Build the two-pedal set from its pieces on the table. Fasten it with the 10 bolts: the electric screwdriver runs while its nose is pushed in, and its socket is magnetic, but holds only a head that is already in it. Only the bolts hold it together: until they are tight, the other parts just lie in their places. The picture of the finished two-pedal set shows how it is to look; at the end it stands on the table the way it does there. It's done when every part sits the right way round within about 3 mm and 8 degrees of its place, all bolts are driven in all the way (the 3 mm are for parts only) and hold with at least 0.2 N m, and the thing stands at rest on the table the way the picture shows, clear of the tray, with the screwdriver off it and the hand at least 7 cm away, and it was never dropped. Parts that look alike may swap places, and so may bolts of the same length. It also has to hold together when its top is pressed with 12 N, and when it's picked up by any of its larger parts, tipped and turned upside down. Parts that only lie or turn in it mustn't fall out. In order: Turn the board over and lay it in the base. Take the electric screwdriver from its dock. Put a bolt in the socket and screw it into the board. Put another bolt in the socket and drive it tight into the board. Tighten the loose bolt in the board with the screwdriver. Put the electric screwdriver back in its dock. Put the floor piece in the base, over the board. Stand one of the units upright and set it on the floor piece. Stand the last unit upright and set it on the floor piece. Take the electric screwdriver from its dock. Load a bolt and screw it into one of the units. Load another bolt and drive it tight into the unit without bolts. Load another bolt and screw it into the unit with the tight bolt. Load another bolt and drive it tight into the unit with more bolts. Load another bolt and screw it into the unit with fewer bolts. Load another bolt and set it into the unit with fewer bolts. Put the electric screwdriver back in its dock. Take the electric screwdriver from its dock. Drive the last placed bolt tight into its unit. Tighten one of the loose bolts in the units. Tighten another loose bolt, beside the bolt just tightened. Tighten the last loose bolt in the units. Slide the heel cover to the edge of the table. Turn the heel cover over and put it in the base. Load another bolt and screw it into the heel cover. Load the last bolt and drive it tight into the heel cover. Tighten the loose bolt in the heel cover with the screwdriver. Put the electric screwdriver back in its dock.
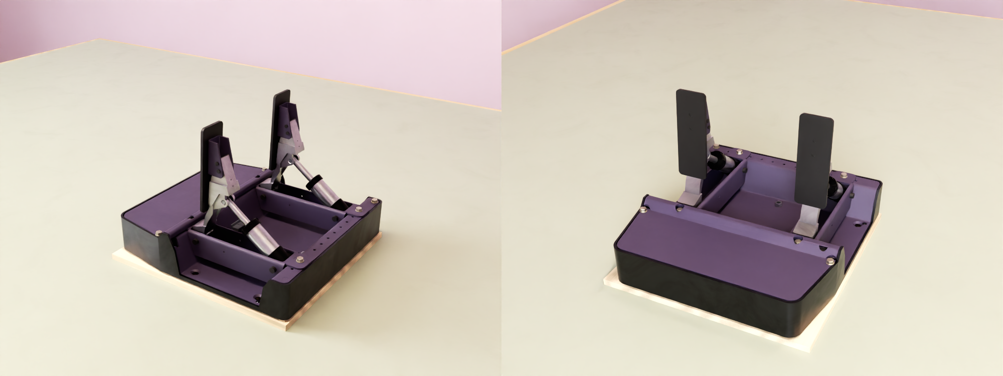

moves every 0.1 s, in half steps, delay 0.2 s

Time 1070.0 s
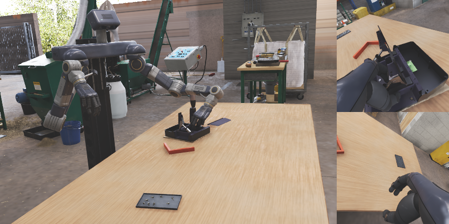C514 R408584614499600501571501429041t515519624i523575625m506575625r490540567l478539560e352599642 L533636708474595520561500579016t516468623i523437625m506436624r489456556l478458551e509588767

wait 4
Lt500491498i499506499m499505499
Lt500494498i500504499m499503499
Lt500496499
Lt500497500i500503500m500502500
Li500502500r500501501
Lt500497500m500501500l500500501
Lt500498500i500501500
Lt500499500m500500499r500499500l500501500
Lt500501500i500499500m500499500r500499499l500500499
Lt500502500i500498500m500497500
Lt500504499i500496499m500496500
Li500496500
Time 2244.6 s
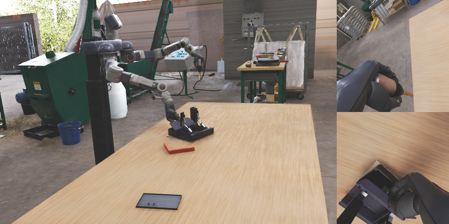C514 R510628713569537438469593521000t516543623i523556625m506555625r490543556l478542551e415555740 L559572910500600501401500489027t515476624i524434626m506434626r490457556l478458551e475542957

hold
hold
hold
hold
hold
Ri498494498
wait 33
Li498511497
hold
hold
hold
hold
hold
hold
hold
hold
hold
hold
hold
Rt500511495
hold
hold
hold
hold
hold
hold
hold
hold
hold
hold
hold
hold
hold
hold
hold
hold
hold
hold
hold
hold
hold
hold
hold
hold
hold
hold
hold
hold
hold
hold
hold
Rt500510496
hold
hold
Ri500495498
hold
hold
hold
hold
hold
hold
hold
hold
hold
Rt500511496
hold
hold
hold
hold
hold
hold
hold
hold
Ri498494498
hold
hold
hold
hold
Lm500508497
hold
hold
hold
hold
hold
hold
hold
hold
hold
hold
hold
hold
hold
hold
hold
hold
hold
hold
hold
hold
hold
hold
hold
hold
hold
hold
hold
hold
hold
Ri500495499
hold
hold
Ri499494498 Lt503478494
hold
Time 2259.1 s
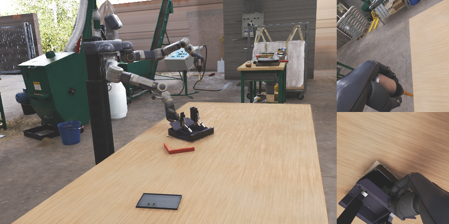C514 R510628713569537438469593521000t516544623i524556626m506555625r490543556l478542551e415555740 L559572910500600501401500489027t515476624i524434626m507434626r490457556l478458551e475542957

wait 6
Rt500507497i499496499m500497499
Rt500502500i500499500m500499500
Rt500499500i500501500m500501500
R498498499503500503500t500498500i500503500m500503500
R498500499506500506500t500497500i500504500m500504500
R500500500511502510500t500496500i500504500m500504500
R499500502514502513500
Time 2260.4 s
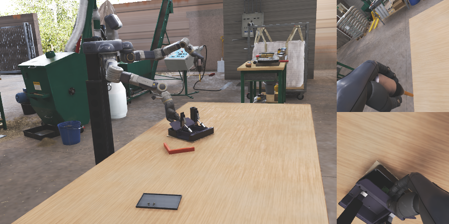C514 R510628713568538438468592522000t517542623i524558626m506557625r490543556l478542551e415555740 L559572910500600501401500489027t515477624i524434626m507434626r490457556l478458551e475542957

R499498502516500514500m500502500
R497498501516500514500
R497500501516500516500
R497500501514500513500m500500499
R496500505511500510500
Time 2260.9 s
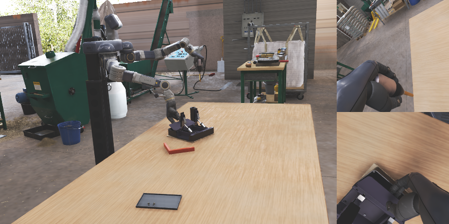C514 R510629713562556444456583535008t516538623i524562626m506561625r490543556l478542551e421554742 L559572910500600501401500489027t515477624i524434626m507434626r490457556l478458551e475542958

R493502508508500507500
R490502511
R488502511
R489500509
R491500507
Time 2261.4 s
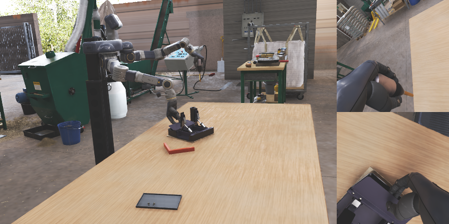C514 R509630715557564449451577541008t516538623i524562626m506562624r490543556l478542551e423555742 L559572910500600501401500489027t515477624i524434626m507434626r490457556l478458551e475542958

R494500506m500499500
R494500506e502494501
R492500506
R492502506
R494504506m500499500
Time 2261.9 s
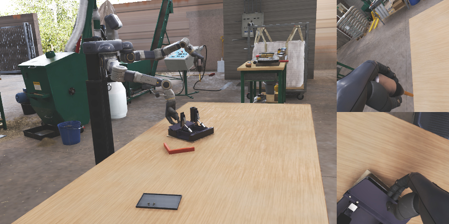C514 R507631717557564449451577541008t516538623i524562626m506561624r490543556l478542551e421554741 L559572910500600501401500489027t515477624i524434626m507434626r490457556l478458551e475542958

R494504504
R495504502i500501500r500500501 Lt501480494i498512496m499510496
R495502502
Ri500503500
Ri500504501
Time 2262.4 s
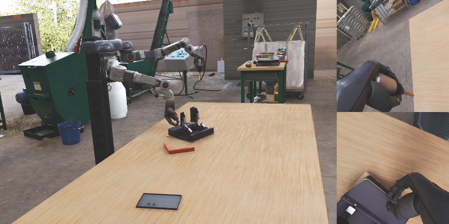C514 R506632718557564449451577541006t516538623i523559625m506560624r490543556l478542551e420554741 L559572910500600501401500489022t515473624i524436625m506436625r490457556l478458551e475542958

Ri500504501
Rt499497501i500501501m500501501r500498504l500498504
Rt499496501i501499500r500498506l500499504
Rt499496501r500498506l500499504
Rt499497500r500499505l500499505
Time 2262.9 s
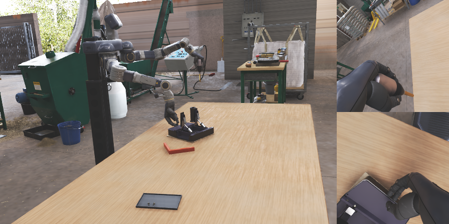C514 R505632718557564449451577541009t516538623i523563626m506560625r490542557l478541552e420554741 L559572910500600501401500489022t515474624i523436625m506437625r490457556l478458551e475542958

Rt499496500i500501500m500502500 Lt501480494
R489490509t500494500i500504500m500505500r500500502l501499503
R481478517t500497501i500502500m500503500
R480460516t500493500i500506500m500507500r500500501
R485446514t500495500m500505500l500500501
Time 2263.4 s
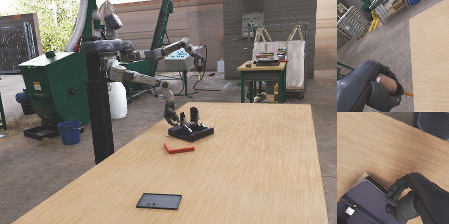C514 R504631719557564449451577541018t515530624i524564626m506564625r490540565l479539559e418553740 L559572910500600501401500489022t515474624i523436625m506437625r490457556l478458551e475542958

R490458509
R496482505
hold
hold
Lt501480494
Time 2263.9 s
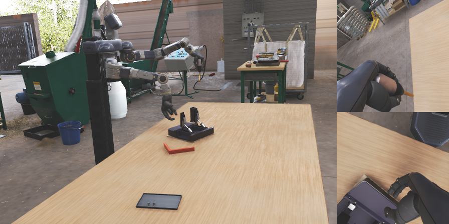C514 R501622722557564449451577541029t515525624i524569626m506569625r490540566l479539560e415549739 L559572911500600501401500489022t515474624i523436625m506437625r490457556l478458551e475542958

hold
hold
hold
hold
hold
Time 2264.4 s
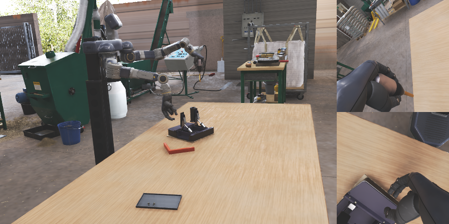C514 R502622722557564449451577541029t515525624i524569626m506569625r490540566l479539560e415549739 L559572910500600501401500489022t514474624i523436625m506437625r490457556l478458551e475542958

hold
hold
hold
hold
hold
hold
hold
hold
hold
hold
hold
hold
hold
hold
hold
hold
Lt501480494
hold
hold
hold
hold
hold
hold
hold
hold
hold
hold
hold
hold
hold
hold
hold
hold
hold
hold
hold
hold
Lt502480494
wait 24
Lm500510496
hold
hold
hold
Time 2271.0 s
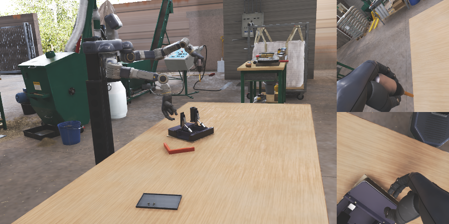C514 R502622722557564449451577541029t515525624i524569626m506569625r490540566l479539560e415549739 L559572910500600501401500489022t514474624i523436625m506437625r490457556l478458551e475542958

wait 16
Lt503480494
hold
hold
Lt502480494
hold
hold
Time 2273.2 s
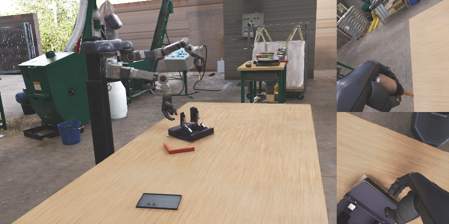C514 R502622722557564449451577541029t515525624i524569626m506569625r490540566l479539560e415549739 L559572910500600501401500489022t514474624i523436625m506437625r490457556l478458551e475542958

hold
hold
hold
hold
hold
hold
hold
hold
hold
hold
hold
Lt501480494
hold
hold
hold
Lt502480494
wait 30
Lm500511496
hold
hold
hold
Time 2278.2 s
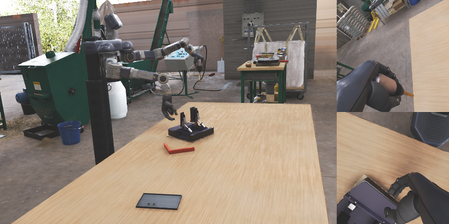C514 R502622722557564449451577541029t515525624i524569626m506569625r490540566l479539560e415549739 L559572910500600501401500489022t514474624i523436625m506437625r490457556l478458551e475542958

hold
hold
hold
hold
Li498511497
hold
Lm499511495
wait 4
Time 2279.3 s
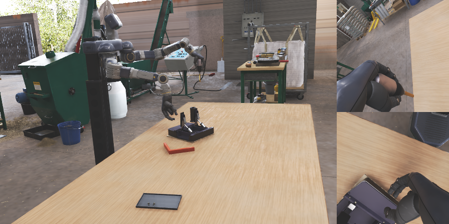C514 R502622722557564449451577541029t515525624i524569626m506569625r490540566l479539560e415549739 L559572910500600501401500489022t514474624i523436626m506437625r490457556l478458551e475542958

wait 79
Ri500501500
Rt500495501i499507501m499495497
Rt500484502i497519502m499483485
Rt500472501i495527501m499475467
Rt500471498i495529497m500481458
Rt500478497i494518496m501491469
Rt500488497m501499482 Li499511497
Ri497503499m501500492
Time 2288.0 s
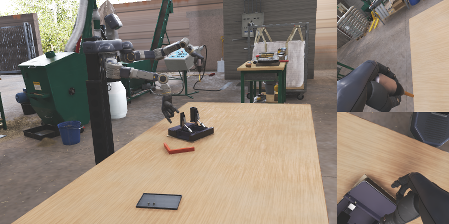C514 R502622722557564449451577541061t515496625i519601626m505544586r490540566l479539560e415549739 L559572910500600501401500489022t514474624i523436626m506437625r490457556l478458551e475542958

Rm500500496
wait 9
Lt502481494i498511496
hold
hold
hold
hold
